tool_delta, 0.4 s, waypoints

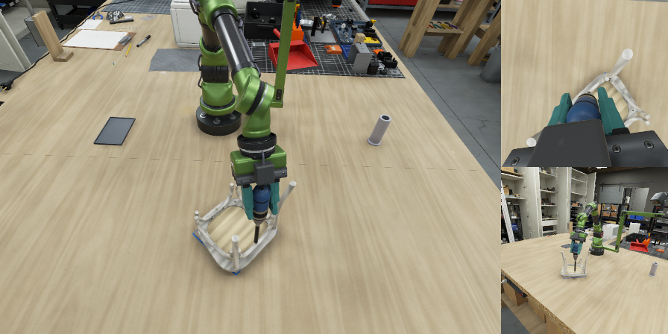R 37 455 308, 10 92 -37, -97 0 -25, 39. Camera 656, 3 73 68, 100 -3 0

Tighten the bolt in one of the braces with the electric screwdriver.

R499499505500500500490
